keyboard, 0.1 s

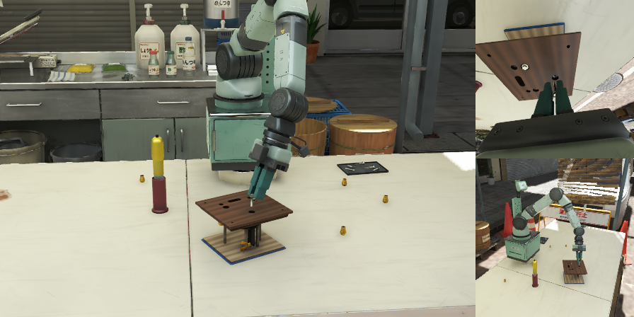R 49 556 1332, -33 92 -23, 59 1 -81, 11. Camera 707, 0 33 94, 100 -1 0

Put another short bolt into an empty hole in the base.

> x11
